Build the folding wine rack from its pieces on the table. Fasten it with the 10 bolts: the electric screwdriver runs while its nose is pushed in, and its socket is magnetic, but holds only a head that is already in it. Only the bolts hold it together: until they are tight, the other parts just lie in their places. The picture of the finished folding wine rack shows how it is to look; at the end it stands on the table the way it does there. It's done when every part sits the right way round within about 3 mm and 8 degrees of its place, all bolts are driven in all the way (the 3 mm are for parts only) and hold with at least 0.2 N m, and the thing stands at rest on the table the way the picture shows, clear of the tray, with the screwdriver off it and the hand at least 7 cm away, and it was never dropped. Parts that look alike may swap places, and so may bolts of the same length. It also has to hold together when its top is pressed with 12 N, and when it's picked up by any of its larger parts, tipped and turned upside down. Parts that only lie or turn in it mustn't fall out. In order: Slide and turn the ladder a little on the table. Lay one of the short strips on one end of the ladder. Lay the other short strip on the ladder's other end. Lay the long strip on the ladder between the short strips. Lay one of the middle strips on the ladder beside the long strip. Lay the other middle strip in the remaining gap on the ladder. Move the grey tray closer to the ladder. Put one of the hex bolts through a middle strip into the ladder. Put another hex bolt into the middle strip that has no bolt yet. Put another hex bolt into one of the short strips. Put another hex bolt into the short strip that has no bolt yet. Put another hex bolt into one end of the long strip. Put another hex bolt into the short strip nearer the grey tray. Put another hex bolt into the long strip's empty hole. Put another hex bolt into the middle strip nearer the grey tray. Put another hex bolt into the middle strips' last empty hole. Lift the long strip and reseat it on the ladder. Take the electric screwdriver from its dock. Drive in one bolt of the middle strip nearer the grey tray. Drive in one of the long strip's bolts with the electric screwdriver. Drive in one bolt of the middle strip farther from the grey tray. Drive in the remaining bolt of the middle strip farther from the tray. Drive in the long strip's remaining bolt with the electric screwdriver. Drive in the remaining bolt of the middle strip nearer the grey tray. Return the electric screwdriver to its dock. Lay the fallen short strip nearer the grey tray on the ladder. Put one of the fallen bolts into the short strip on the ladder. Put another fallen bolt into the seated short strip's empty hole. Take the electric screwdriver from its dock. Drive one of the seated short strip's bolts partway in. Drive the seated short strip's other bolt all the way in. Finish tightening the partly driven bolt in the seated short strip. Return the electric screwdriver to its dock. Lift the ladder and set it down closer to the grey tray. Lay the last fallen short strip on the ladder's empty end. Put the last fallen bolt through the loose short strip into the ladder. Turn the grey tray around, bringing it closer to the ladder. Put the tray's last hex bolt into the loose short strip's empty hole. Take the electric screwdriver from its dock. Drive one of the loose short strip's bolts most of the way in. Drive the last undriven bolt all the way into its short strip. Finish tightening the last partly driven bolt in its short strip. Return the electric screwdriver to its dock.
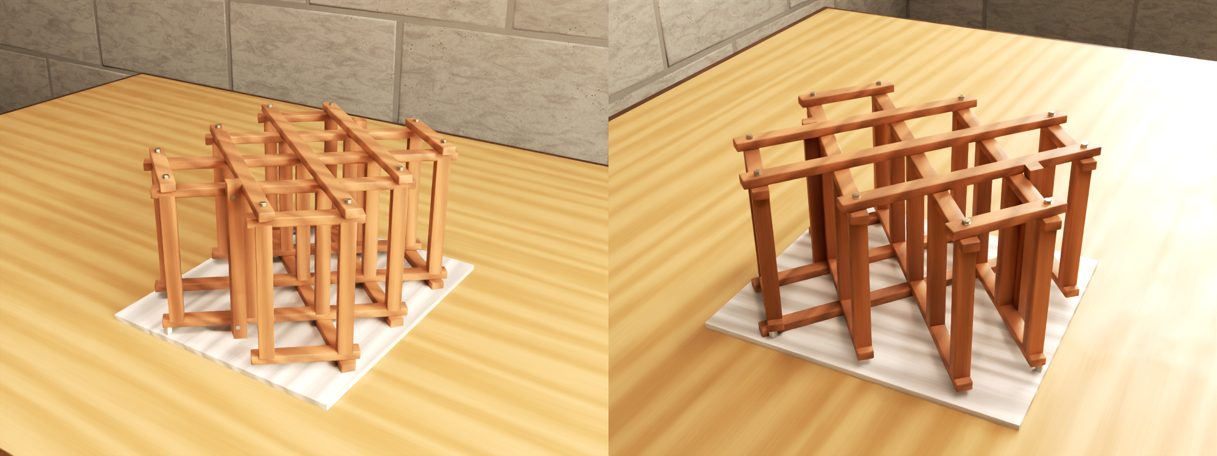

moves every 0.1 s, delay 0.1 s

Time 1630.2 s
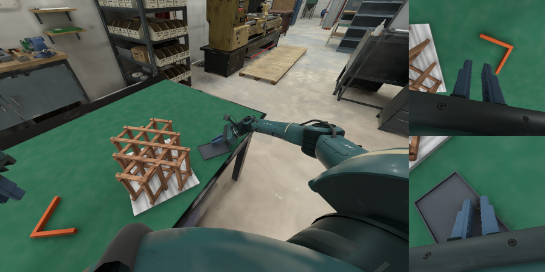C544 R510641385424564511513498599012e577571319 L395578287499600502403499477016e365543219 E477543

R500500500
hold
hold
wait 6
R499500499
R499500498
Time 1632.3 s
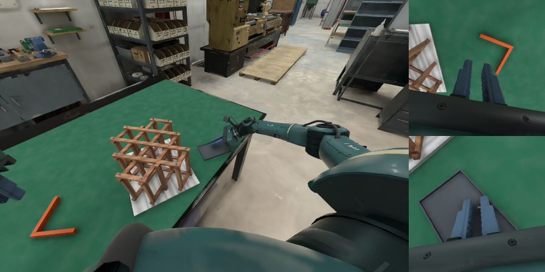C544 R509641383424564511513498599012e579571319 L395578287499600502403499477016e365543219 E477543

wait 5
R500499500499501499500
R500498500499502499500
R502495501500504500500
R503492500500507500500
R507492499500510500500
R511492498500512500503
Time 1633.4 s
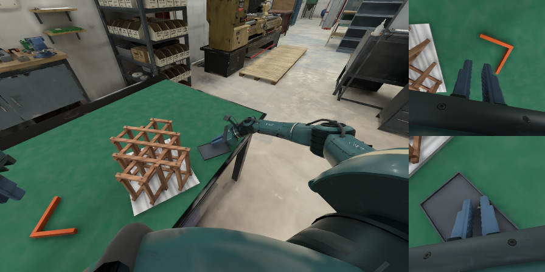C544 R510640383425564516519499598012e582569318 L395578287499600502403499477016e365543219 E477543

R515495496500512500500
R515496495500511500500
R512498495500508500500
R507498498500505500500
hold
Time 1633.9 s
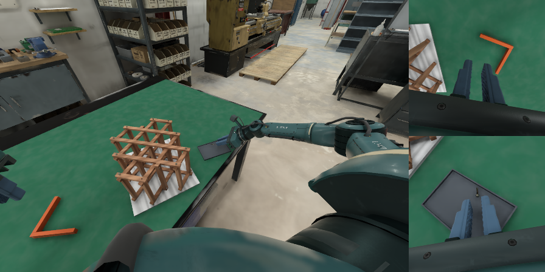C544 R516637381429565529537499593015e593563313 L395578287499600502403499477016e365543219 E477543

R501500500500501500500
hold
hold
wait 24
R500500500500500500503
R498501501
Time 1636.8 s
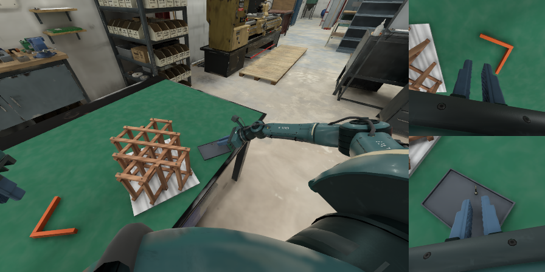C544 R517637381431565532541499591015e594563313 L395578287499600502403499477016e365543219 E477543

R495501502500500500496
R490502504500501500500
R485504506500503501500
R484507506
R487509505500501500500
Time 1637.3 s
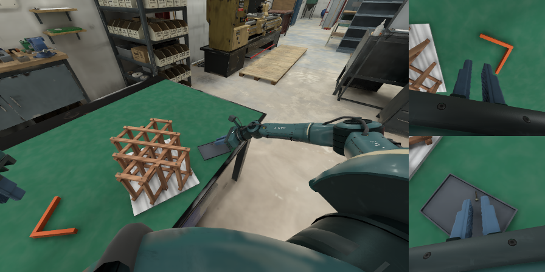C544 R513638383431564533542499591014e591564315 L395578287499600502403499477016e365543219 E477543

R492508503
R496506502
hold
hold
hold
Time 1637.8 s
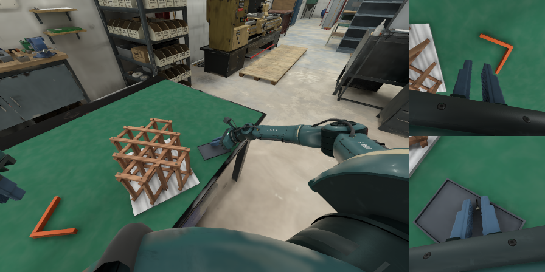C544 R509641384431564534543499590014e586567316 L395578287499600502403499477016e365543219 E477543

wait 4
R500501500
R500502500
R500503499
R500503499
R500503500
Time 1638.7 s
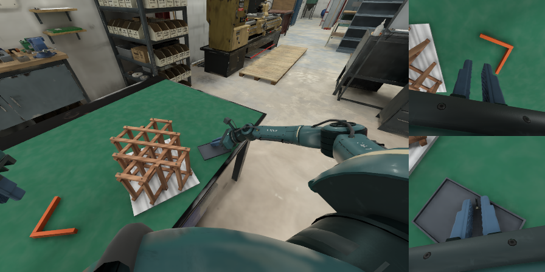C544 R509642384431564534543499590014e586567316 L395578287499600502403499477016e365543219 E477543

R500503500
hold
R500500500
hold
hold
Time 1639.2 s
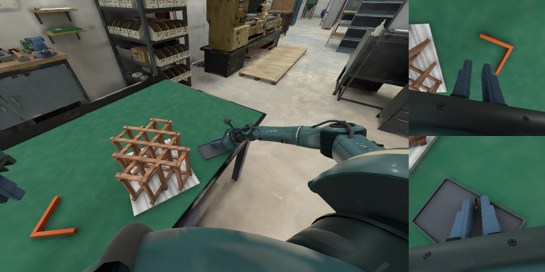C544 R509642384431564534543499590014e586568316 L395578287499600502403499477016e365543219 E477543

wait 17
R500500499500500500486
hold
hold
hold
hold
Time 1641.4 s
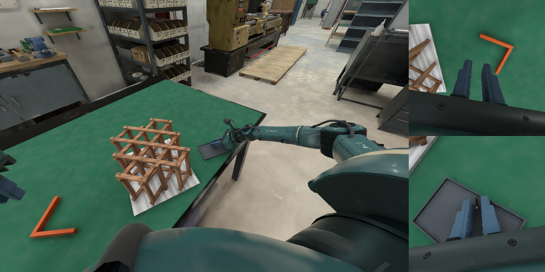C544 R509642384431564534543499590010e586568316 L395578287499600502403499477016e365543219 E477543

hold
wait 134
R500499500
R500496500
R499489499
R498480498
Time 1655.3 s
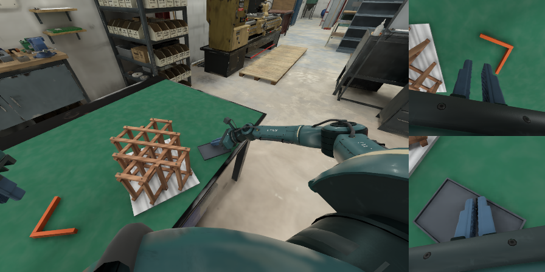C544 R509641384431564534543499590006e586567316 L395578287499600502403499477016e365543219 E477543

R496473495503498497500
R494469492508495492500
R493467490512492488500
R493466489513491487500e500452509
R492466488512491487500e499458506
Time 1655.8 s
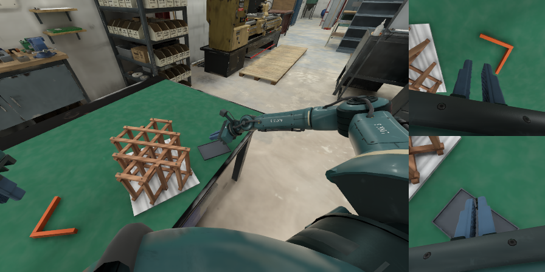C544 R507626380437568537535482592006e590552319 L395578287499600502403499477016e365543219 E477543

R491464488511491487500
R491461487512490485500
R490455486514489483500
R489456485513488482500
R486458483513487481500
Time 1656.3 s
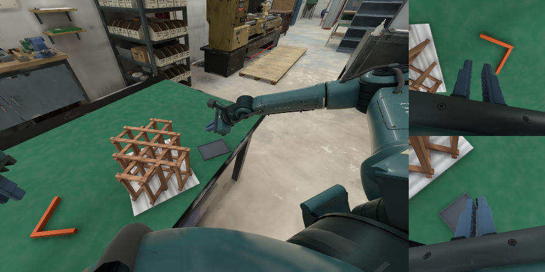C544 R502605374449575543509455589006e591535320 L395578287499600502403499477016e365543219 E477543

R482468478512487481500e484475506
R478477472511486481500
R473487466510486481500
R470494463509486481500
R469498461508486480500e450478514
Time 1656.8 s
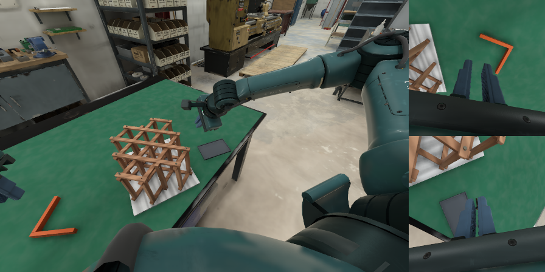C544 R491591360465580548469442575006e582522323 L395578287499600502403499477016e365543219 E477543

R470498461507486480500
R470498460507486480500
R469499460506485480500
R469499460505485480500e436482495
R470498460504485480500
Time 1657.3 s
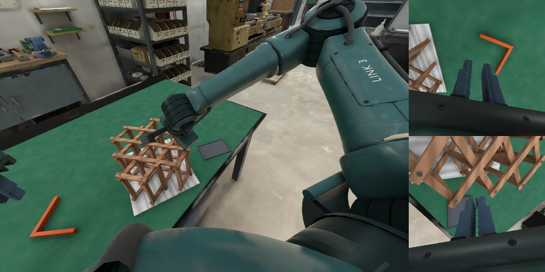C544 R477590342481584551435450557006e552512328 L395578287499600502403499477016e365543219 E477543

R470498461503485480500
R470498461502485480500
R470498460501485479500
R471497461501485480500
R475499465500486482500
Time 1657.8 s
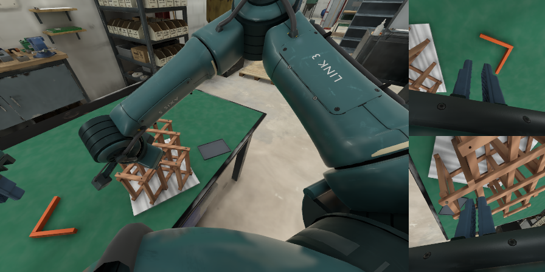C544 R459588319500585552406482530006e520507320 L395578287499600502403499477016e365543219 E477543

R481503473500489485500
R488508484500494492500
R493512492
R497513498
R499512499
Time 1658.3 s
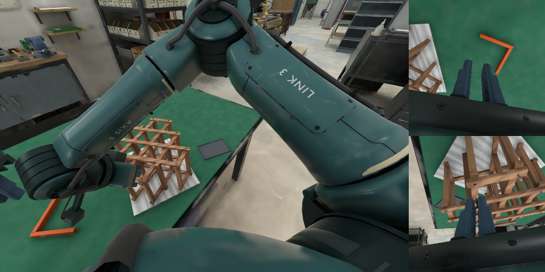C544 R451591309508584553402499517006e503510312 L395578287499600502403499477016e365543219 E477543

R500508500
R500505501
hold
hold
hold
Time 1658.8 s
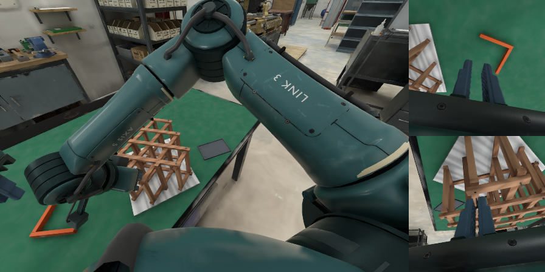C544 R451594309508584553402498517006e502512312 L395578287499600502403499477016e365543219 E477543

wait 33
R500501500500500499500
R500503500
R500505500501500498500
R500506500
R500505500
R500504500
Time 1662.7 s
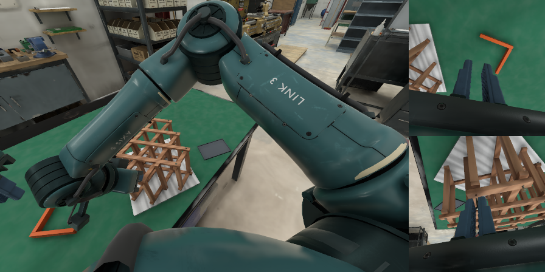C544 R451596309510584554402501518006e501513311 L395578287499600502403499477016e365543219 E477543

hold
R500502500
R500502500
R500503500
hold
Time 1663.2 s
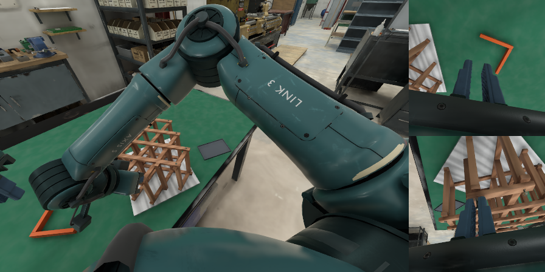C544 R451597309510584554402501517006e500514311 L395578287499600502403499477016e365543219 E477543

R500502500
R500503500
R500503500499500500500
R500502500498500500500
hold
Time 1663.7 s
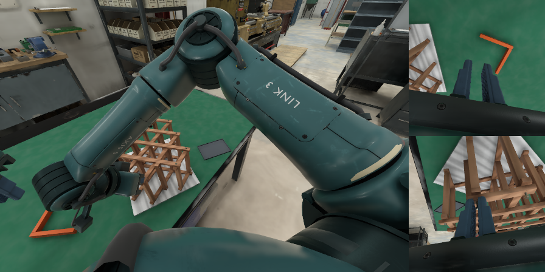C544 R451599309510584553402501518006e500515311 L395578287499600502403499477016e365543219 E477543

R500501500
R500502500
R500503500
hold
R500500500
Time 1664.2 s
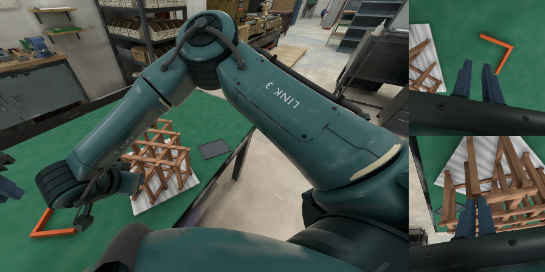C544 R451600309510585552402501518006e500516312 L395578287499600502403499477016e365543219 E477543

hold
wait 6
R500500500500500500515
R500500500500500500510
hold
hold
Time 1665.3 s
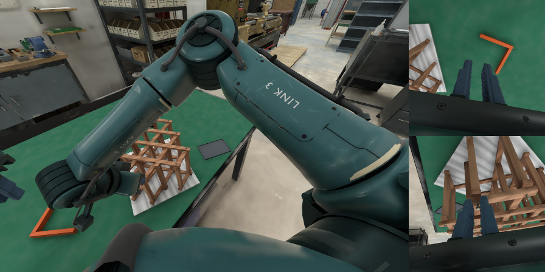C544 R451600310510585552402501518015e500516312 L395578287499600502403499477016e365543219 E477543

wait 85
R500499500
R500497499
R500495498
R499489495
R499483493
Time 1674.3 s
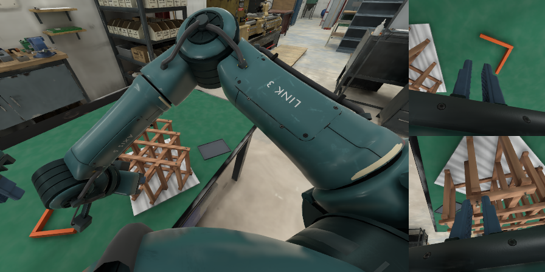C544 R451598309510585552402501517016e500515312 L395578287499600502403499477016e365543219 E477543

R503479494
R508478497
R519483504497500500500
R531489511494500501500
R539494517492500501500
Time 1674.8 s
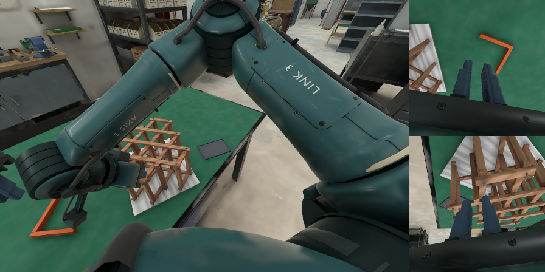C544 R457588308510586550402501517016e506509313 L395578287499600502403499477016e365543220 E477543

R543496520492499501500
R543497521492499501500
R544497521492500501500
R545496522493500501500
R544496522493500501500e561500506
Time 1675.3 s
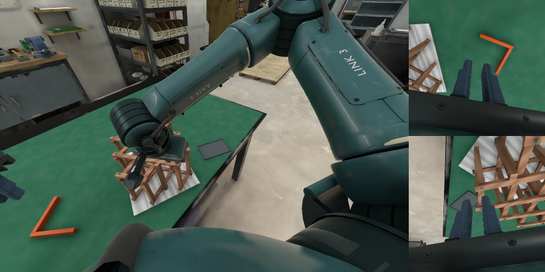C544 R477586317507592538401500516016e534506325 L395578287499600502403499477016e365543219 E477543

R544495522493499501500
R544496521492499501500
R545496521492500500500
R545496521493500500500
R545496522493499501500e556512484
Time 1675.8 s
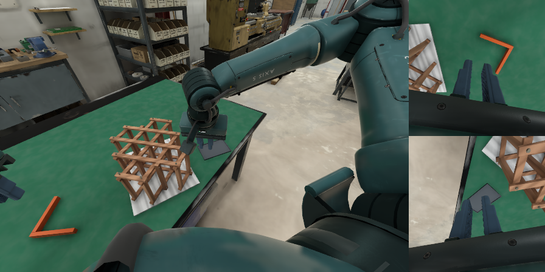C544 R503584329504597524401500515016e568509324 L395578287499600502403499477016e365543219 E477543

R545496521493499501500
R545495521493500501500
R546496520493500501500
R545495520493499501500
R544495521493499501500
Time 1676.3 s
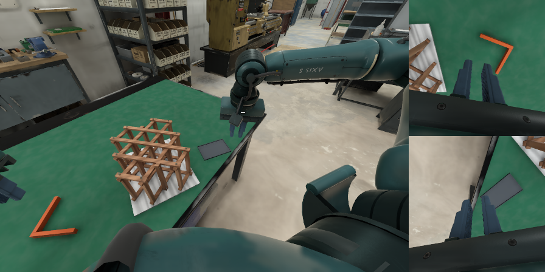C544 R527582340500599511401499514016e595519314 L395578287499600502403499477016e365543219 E477543

R542495521493499500500
R537496518494500500500
R527497513496500500500
R516498507498500500500
R507499503499500500500
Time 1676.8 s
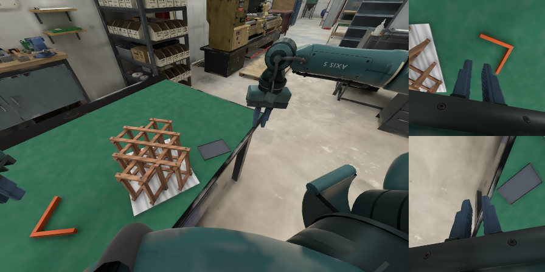C544 R546580349498600500401498513016e606526305 L395578287499600502403499477016e365543219 E477543

hold
R500500501
hold
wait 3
B500500502
B499497510
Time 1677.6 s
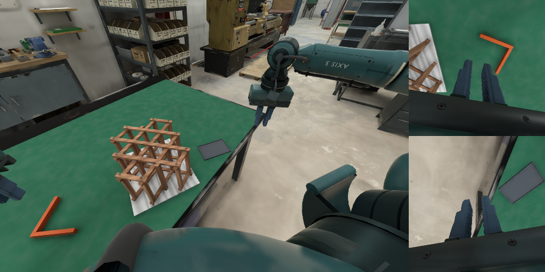C544 R547580349498600499401498513016e607526305 L395578287499600502403499477016e365543219 E477543

B498493523
B497488538
B496484552
B495481562
B495479570
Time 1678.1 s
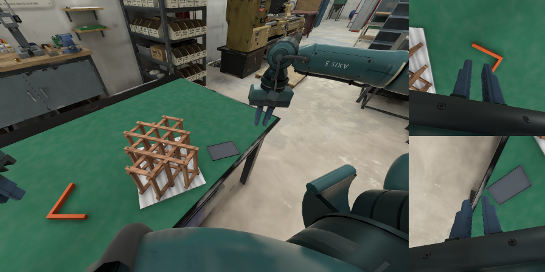C544 R547580349498600499401498513016e607526305 L395578287499600502403499477016e365543219 E477543

B495477573
B495477575
B494478573
B495480567
B496482558
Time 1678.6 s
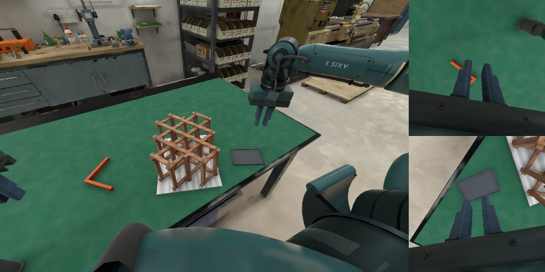C544 R547580349498600499401498513016e608526302 L395578287499600502403499477016e364543223 E477543

B497485547
B497490534
B498495519
hold
hold
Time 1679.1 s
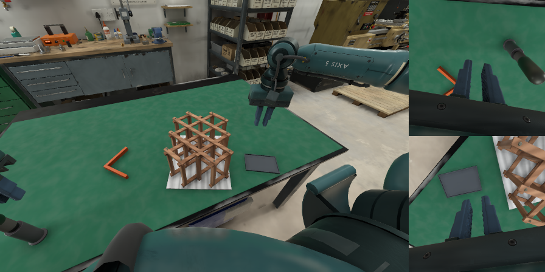C544 R547580350498600499401498513016e607526305 L395578287499600502403499477016e365543220 E477543

hold
hold
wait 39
E502500
E518499
E547498
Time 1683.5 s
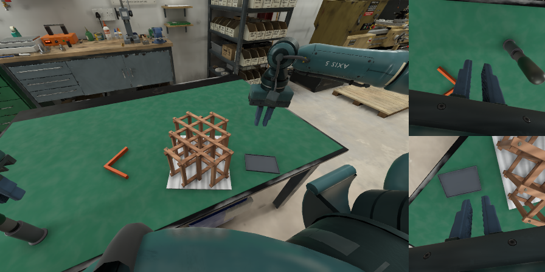C544 R547580349498600499401498513016e607526304 L395578287499600502403499478016e365543219 E477543

E581496
E612495
E634494
E643494
E640494
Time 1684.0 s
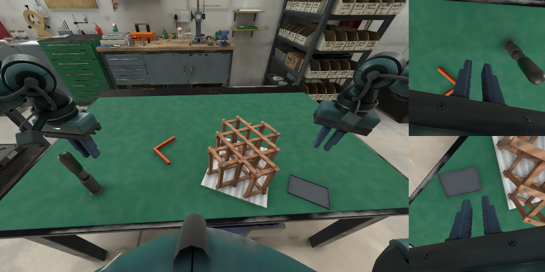C543 R592580318498600500415498552016e628527253 L428578323500600502402499519016e373544274 E501542

E622495
E592496
E556498
hold
hold
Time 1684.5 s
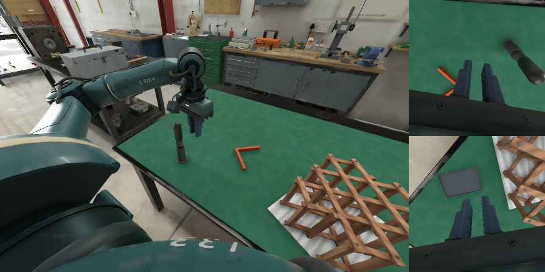C541 R626581251498600501457498590016e620527176 L492579345501600502429499570016e419544334 E534541

hold
hold
hold
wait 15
L499499502500499500540
L496496505500497500540
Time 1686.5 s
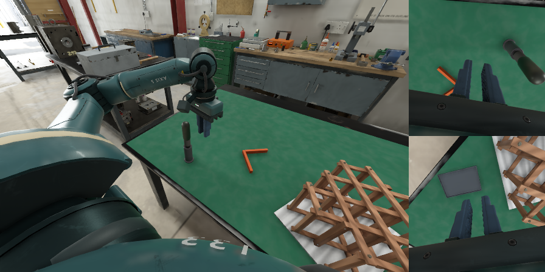C541 R627581243499600501463498593016e617527169 L499579345501600502433499574016e425544339 E538541

L491492512500492500540
L486487520500485500540
L480486529500479500500
L476489535500476500500
L476500536500474500500
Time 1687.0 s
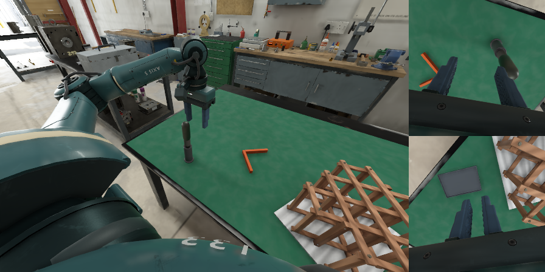C541 R627581243499600501463498593016e617527169 L493574354501600502419499559057e422542337 E538541

L476512535500471500500
L478522530500474500500
L482525524500481500500
L489521516501490500500
L494514509
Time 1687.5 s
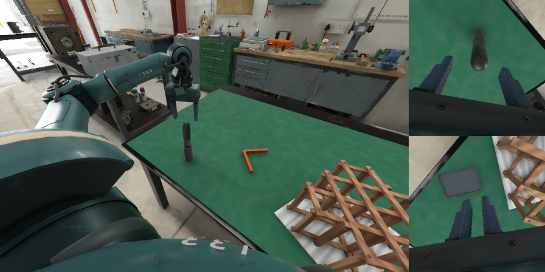C541 R627581243499600501463498593016e617527169 L481582372500600501401500516070e417543334 E538541

L498507503
L500503501500500500500
hold
hold
L500499499
